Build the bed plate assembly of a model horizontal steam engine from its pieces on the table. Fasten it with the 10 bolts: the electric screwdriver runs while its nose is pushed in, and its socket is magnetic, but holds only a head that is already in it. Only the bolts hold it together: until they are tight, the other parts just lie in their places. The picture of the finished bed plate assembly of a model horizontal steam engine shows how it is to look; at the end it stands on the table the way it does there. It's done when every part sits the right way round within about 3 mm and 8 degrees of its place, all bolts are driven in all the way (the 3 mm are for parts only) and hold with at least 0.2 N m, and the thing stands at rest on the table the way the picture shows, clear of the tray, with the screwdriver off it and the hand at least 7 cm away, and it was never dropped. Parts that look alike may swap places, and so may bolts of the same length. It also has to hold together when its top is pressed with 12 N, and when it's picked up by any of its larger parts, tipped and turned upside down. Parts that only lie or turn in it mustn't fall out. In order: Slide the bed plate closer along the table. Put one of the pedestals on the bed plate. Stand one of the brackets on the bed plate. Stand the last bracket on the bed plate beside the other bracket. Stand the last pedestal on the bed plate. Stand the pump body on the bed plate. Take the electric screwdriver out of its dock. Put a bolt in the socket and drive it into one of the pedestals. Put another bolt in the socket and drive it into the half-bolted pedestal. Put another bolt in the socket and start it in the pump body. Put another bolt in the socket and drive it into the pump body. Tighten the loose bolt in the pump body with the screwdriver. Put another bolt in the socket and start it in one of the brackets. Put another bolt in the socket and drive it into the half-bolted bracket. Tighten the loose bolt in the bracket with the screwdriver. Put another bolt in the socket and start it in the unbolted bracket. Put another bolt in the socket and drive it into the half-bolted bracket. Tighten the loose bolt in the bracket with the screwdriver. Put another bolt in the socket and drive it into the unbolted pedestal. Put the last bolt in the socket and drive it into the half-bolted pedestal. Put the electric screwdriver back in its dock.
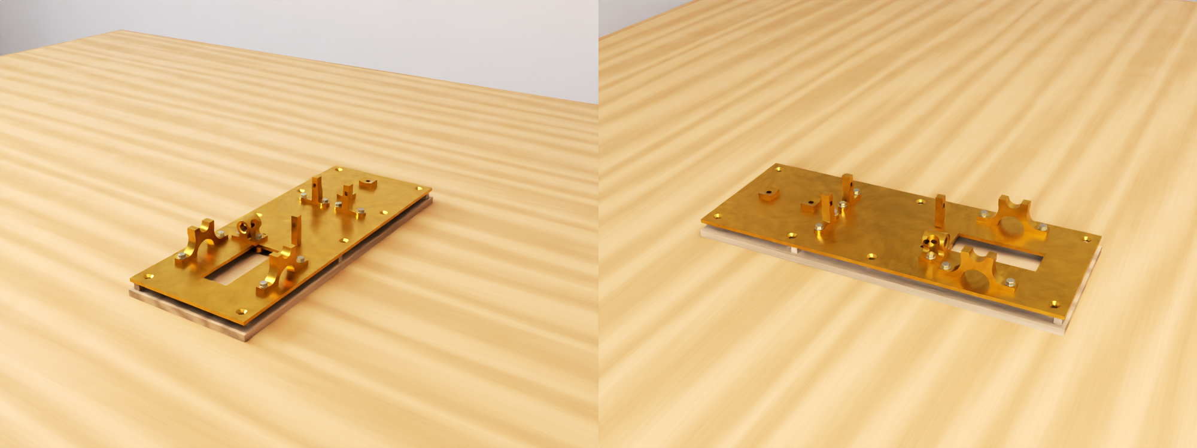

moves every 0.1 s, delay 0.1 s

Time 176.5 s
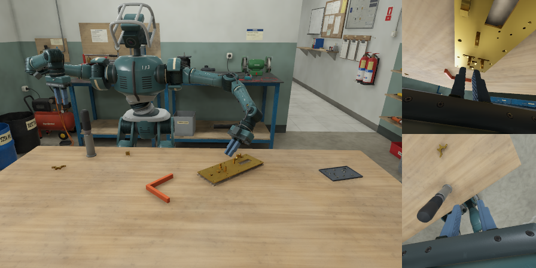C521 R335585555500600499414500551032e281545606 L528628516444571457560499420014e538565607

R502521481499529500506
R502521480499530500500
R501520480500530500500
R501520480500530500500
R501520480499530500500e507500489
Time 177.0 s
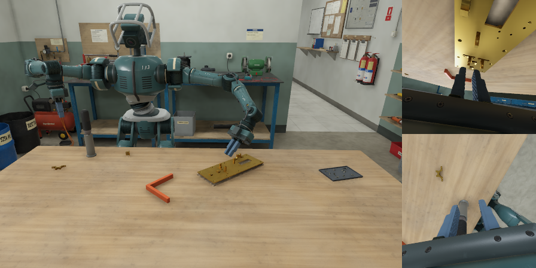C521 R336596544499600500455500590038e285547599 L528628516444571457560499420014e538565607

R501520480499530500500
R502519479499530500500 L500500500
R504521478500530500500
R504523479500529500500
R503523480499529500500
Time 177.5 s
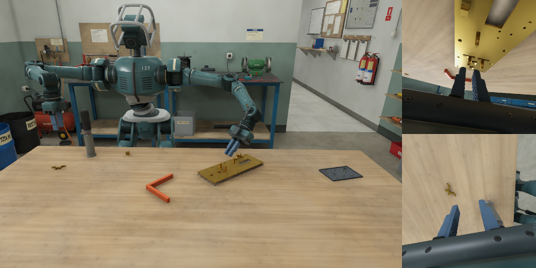C521 R336608533499600500512500599038e290549590 L528628516444571457560499420014e538566607

R503522480499530500500
R502521479500530500500e512503485
R501520479500530500500
R501520479499530500500
R502521479499530500500
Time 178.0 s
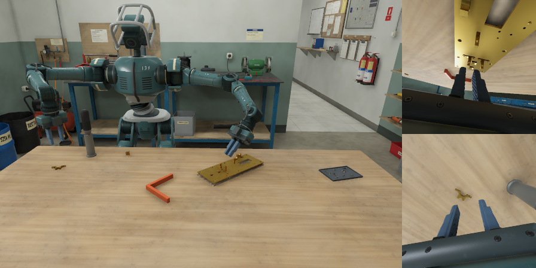C521 R337620522499600501564500577038e297552582 L528628516444571457560499420014e538566607

R502520479500529500500
R502518480500527500500
R503517482499524500500
R503515486499520500500
R502514492500513500500
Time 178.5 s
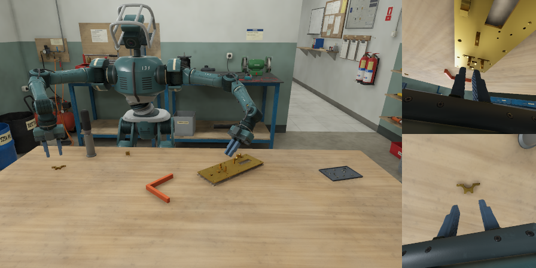C521 R338630512500600501593500536038e304558575 L528628516444571457560499420014e538566607

R501514496500506500500
R500510499
hold
hold
hold
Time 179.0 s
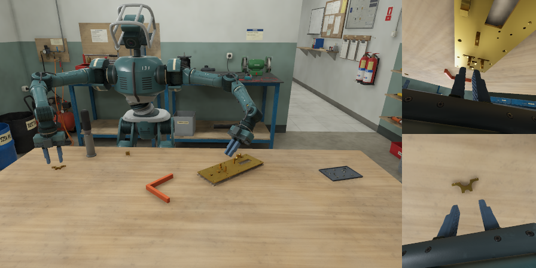C521 R339635511500600501596500527038e306560574 L528628516444571457560499420014e538566607

hold
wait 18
R499504502
R498510506
R497516509500501501500
R497518509
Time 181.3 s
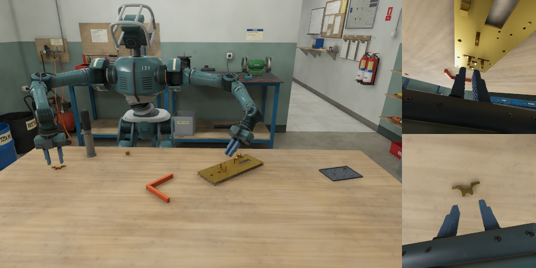C521 R338639513499600501596500527038e304561575 L528628516444571457560499420014e538566607

R499517505
R500515501
R500510499
R500506499
R500503499
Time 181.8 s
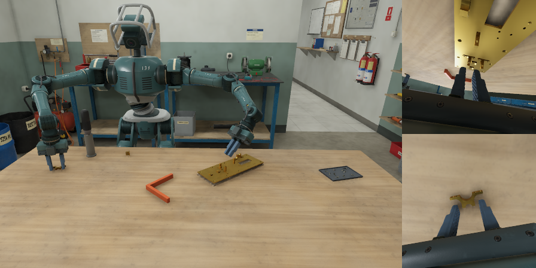C521 R338646514499600501596501527038e305564575 L528628516444571457560499420014e538566607

R500501499
hold
R500500500500500500462
hold
hold
hold
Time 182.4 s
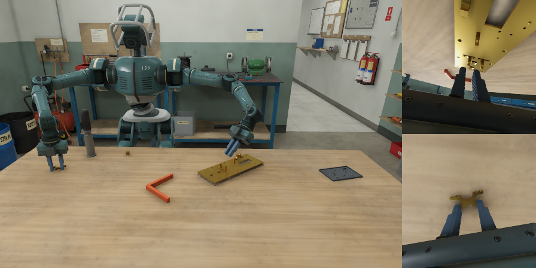C521 R338646514499600501596501527024e305564574 L528628516444571457560499420014e538566607

hold
hold
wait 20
R501494500e500494500
R501487500
R501479500
